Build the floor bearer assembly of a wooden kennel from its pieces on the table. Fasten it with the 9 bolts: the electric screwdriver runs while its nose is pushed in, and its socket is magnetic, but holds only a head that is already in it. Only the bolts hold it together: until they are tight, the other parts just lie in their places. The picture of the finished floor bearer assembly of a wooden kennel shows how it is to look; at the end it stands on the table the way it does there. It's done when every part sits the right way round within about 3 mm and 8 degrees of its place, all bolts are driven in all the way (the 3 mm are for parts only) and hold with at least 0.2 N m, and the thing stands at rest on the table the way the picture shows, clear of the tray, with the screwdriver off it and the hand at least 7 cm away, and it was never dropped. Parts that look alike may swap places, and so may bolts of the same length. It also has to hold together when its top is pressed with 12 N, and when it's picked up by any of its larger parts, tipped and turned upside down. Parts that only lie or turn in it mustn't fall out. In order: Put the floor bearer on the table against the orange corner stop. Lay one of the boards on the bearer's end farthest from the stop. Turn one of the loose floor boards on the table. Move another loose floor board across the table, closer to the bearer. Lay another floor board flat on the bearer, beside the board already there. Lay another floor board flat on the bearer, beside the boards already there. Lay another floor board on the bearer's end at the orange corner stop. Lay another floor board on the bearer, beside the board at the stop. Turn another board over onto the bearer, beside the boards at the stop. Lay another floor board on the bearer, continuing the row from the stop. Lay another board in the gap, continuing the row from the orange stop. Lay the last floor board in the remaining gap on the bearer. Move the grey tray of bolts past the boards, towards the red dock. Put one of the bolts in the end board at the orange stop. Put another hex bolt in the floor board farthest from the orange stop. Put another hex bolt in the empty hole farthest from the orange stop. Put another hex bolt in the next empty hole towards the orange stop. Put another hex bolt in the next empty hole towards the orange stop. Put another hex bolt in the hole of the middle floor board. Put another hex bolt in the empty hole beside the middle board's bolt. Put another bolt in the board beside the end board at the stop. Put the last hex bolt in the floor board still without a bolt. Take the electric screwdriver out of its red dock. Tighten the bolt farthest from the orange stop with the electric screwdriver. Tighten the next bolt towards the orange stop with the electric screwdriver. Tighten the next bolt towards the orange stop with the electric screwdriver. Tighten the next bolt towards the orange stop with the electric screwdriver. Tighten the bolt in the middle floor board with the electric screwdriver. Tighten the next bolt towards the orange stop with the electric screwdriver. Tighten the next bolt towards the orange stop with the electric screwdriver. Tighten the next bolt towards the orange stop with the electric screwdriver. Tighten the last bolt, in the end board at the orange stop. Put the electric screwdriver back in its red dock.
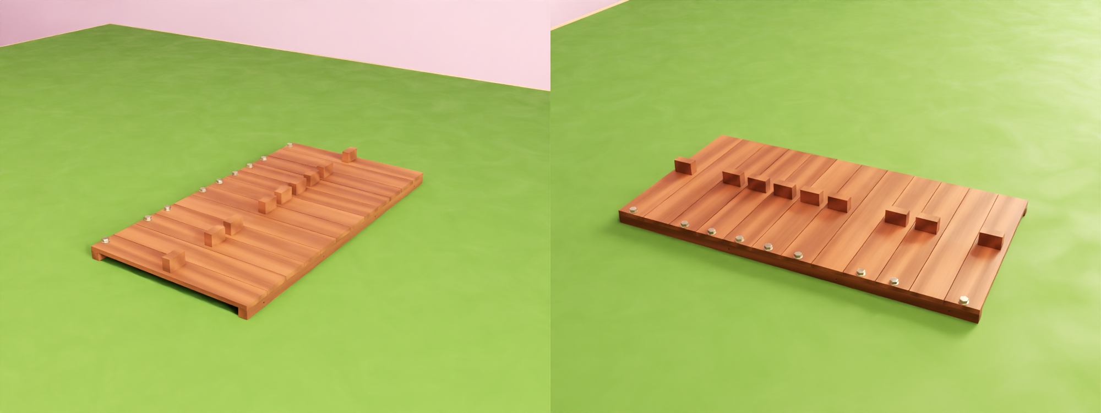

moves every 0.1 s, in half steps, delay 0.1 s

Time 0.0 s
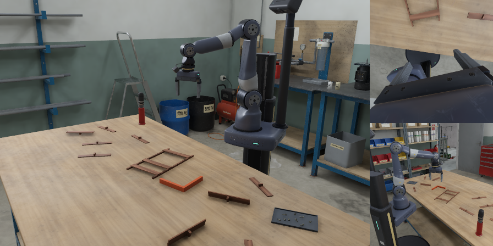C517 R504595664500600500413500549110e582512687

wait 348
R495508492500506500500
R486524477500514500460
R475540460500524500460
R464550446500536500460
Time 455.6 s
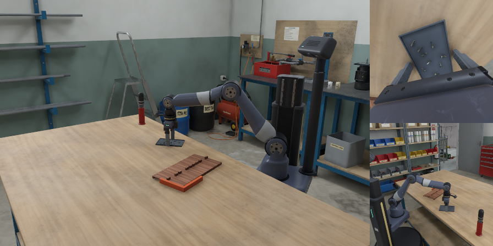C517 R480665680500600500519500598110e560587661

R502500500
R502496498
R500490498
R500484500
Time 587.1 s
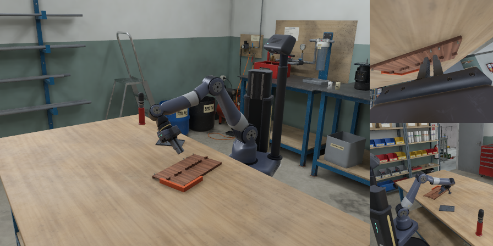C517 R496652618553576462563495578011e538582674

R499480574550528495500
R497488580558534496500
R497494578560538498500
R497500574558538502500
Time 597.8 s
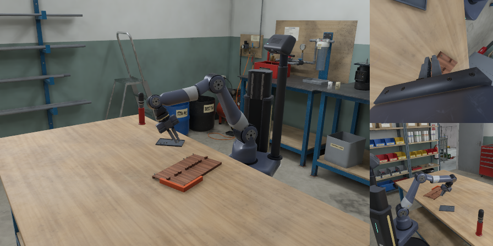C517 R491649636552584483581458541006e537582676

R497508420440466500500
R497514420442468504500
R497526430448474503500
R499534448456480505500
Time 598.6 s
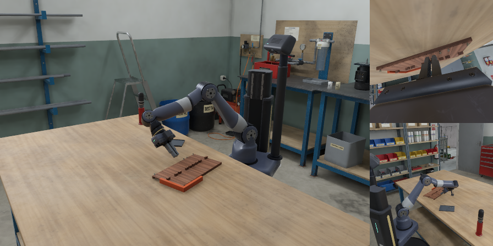C517 R490658613560567456561498579006e528591671

hold
hold
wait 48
R504500498
R509502491
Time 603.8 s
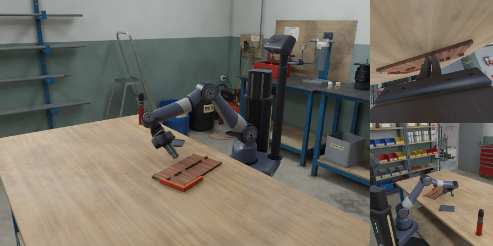C517 R490659613560567456561498579006e529590671

R513504491
R514506493
R512506493
R509504491
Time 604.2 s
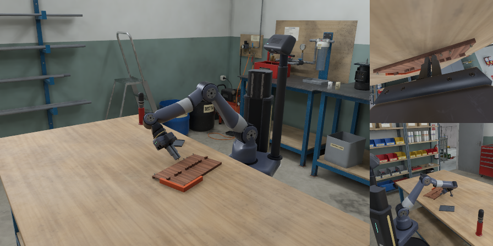C517 R493660611560567456561498579006e530590670

R508502493
R506502498
R504500500
R504500500
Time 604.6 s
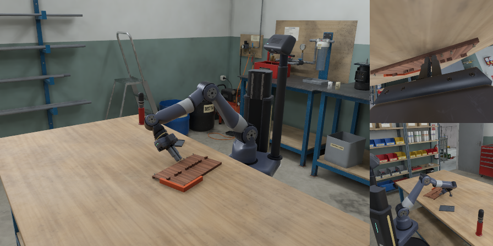C517 R494661610560567456561498579006e530590670

hold
R502500502
R500500502
R500500502
R500500502
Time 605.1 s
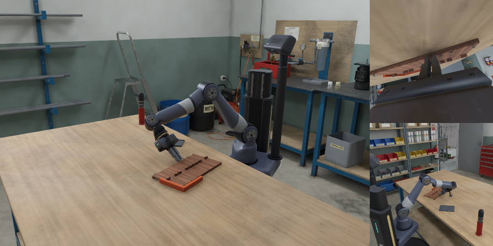C517 R494661610560567456561498579006e530589670

hold
R500500500
R502500500
R502500500
hold
R500502500
hold
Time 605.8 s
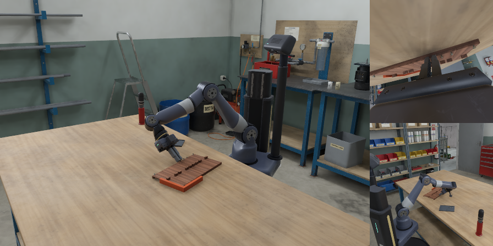C517 R494662610560567456561498579006e530590670

hold
R500504500500500502500
hold
R502506500
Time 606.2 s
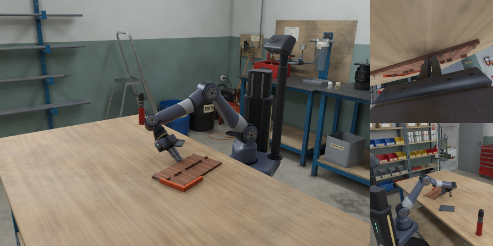C517 R494662610559567456561498579006e530590670

hold
hold
hold
hold
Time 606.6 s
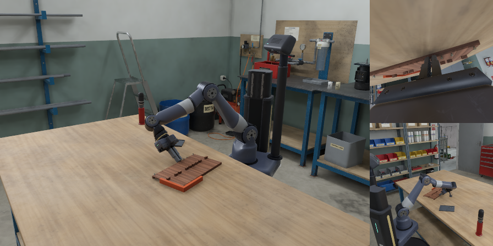C517 R494662610559567456561498579006e530590670

hold
hold
hold
hold
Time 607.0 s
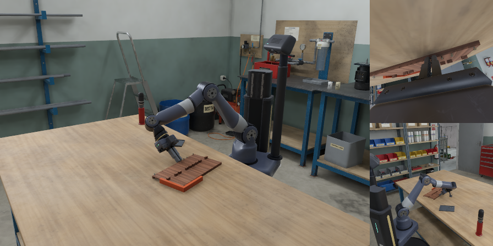C517 R494662610559567456561498579006e530590669

hold
hold
hold
hold
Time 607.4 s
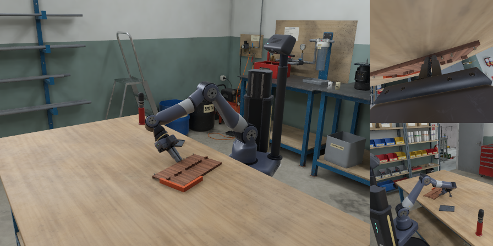C517 R494662610559567456561498579006e530590669

hold
hold
hold
hold
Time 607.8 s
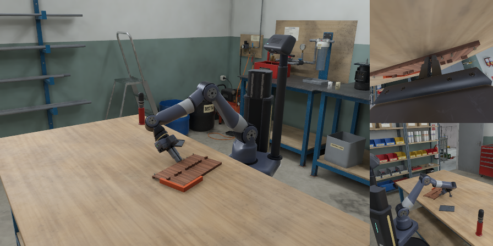C517 R494662610559567456561498579006e530590669

hold
hold
hold
hold
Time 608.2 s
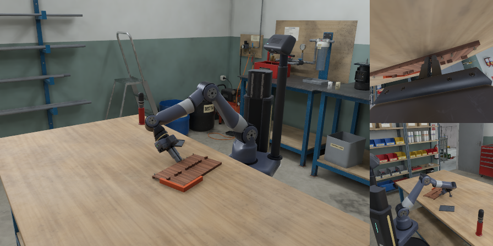C517 R494662610559567456561498579006e530590669

hold
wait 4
R502500500500500500505
hold
hold
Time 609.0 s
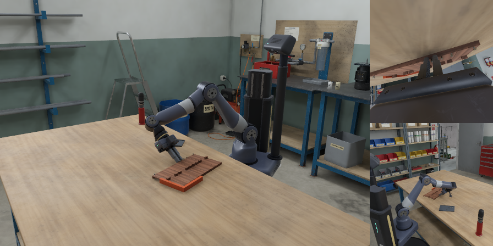C517 R495662610559567456561498579011e530590669

R500498500
R500496500
R498490500
R498482500
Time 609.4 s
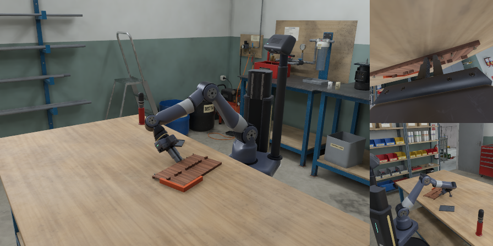C517 R494662610559567456561498579011e530590669

R496480502
R492480503
R492480503
R494484502
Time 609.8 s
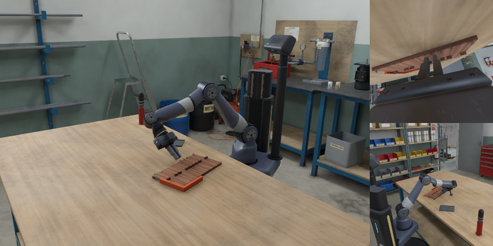C517 R493657610559567456561498579011e530589670

hold
hold
R500498500
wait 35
R502496502
R501478508502500500500
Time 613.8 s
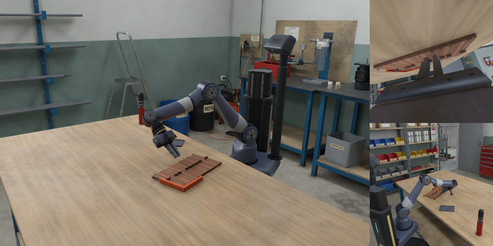C517 R492656610559567456561498579011e530589670

R497462520506502502500
R485466549525506510500
R475480578545510521500
R468490590556514528500
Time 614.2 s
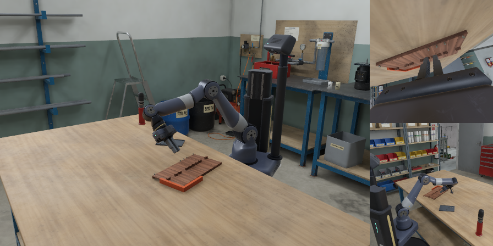C517 R490650618554576464564491577011e534585673

R466498594560514532500
R464502595560514536500
R462500595559514540500
R460498595555510545500
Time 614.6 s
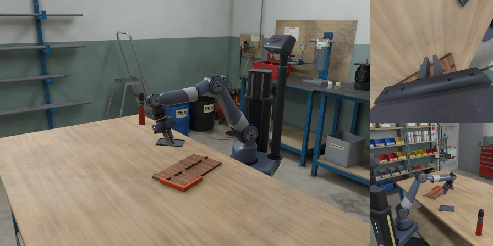C517 R482650638530595497575478562011e541580675

R460496597553508549500
R460494597551506551500
R458494595547504551500
R461494585539500548500
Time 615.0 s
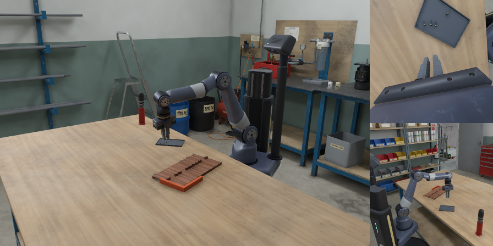C517 R473650659497594534586485549011e550574677

R467496574531498540500
R477502554522498529500
R488508535515496517500
R497506516507498510500
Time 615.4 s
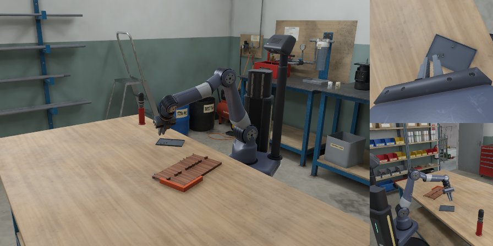C517 R467650673474582552588498548011e554572679

hold
hold
hold
R500500502
hold
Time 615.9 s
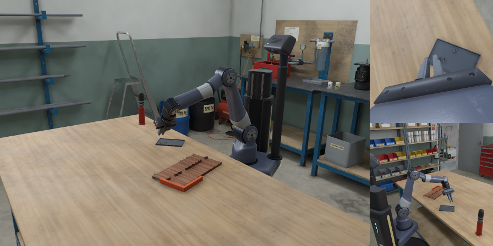C517 R467650674471580553588500548011e554572679

hold
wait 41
R500506502
R500516504
R498524506
